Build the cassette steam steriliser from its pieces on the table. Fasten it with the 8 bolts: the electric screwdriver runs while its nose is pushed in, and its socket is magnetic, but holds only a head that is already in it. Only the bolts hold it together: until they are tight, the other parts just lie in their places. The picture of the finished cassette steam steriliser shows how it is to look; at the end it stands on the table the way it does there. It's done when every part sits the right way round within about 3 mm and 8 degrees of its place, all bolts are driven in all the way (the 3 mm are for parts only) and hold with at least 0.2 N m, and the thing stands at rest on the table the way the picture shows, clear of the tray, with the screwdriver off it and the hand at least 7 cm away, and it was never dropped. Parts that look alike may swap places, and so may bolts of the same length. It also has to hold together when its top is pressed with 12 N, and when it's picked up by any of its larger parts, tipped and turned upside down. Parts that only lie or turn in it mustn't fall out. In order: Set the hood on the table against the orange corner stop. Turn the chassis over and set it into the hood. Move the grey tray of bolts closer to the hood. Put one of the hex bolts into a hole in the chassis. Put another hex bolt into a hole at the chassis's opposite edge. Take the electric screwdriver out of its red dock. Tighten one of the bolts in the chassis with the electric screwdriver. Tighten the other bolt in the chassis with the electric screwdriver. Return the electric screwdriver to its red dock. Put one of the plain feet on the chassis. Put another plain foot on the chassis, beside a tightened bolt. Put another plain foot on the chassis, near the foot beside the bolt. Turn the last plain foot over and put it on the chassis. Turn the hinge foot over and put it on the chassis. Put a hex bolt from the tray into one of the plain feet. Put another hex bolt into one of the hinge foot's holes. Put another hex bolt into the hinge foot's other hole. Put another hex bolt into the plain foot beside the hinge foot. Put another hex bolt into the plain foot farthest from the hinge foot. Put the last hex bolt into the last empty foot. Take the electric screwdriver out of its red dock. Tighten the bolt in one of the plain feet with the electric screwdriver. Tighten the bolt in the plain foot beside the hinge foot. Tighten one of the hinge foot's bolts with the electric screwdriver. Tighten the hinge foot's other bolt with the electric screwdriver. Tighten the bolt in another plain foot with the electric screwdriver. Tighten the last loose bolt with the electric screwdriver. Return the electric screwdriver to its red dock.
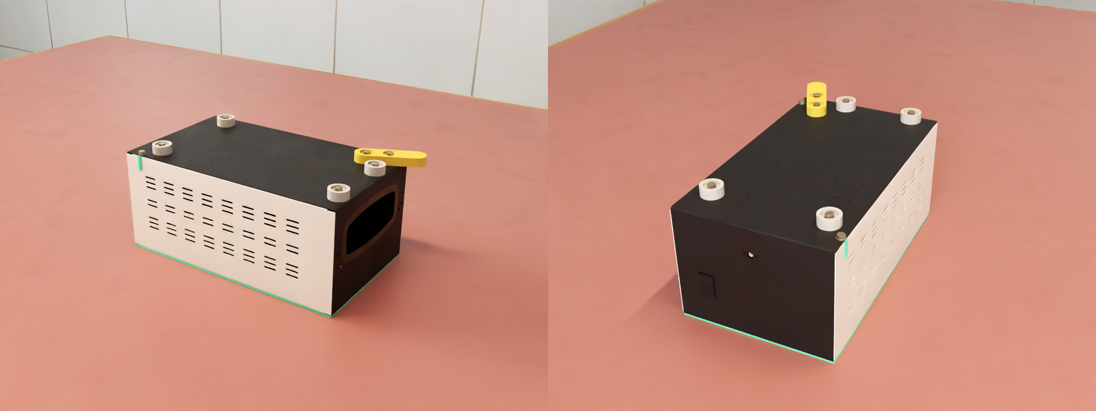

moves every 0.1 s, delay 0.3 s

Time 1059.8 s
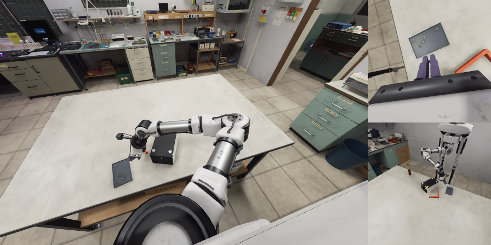C546 R432652325443580480472504596006e551589312 E483547

R539494509493496526500
R534496507494496522500
R524498505496496516500
R515499503497497510500
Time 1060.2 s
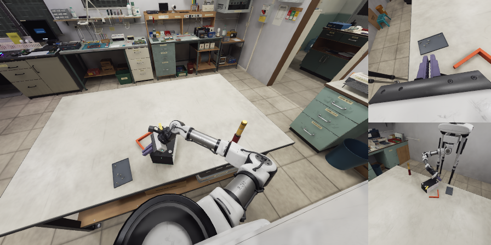C546 R450647330418549470466501594006e564614287 E483547

R507500501498499505500
hold
hold
hold
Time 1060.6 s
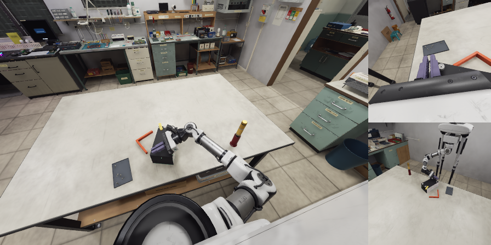C546 R457646331412533465463499593006e564622280 E483547

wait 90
R499501503
R498502506
R496503510
R494503513500500499500
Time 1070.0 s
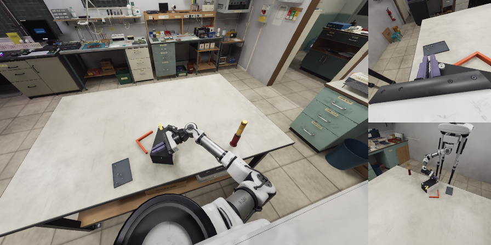C546 R457646332412533465463499593006e563622281 E483547

R495504512
R497505508
R498504504
R499503501
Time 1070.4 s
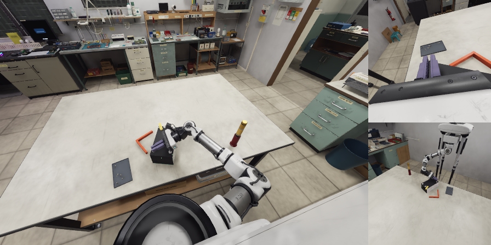C546 R455648336413533464462500593006e561622285 E483547

hold
hold
hold
hold
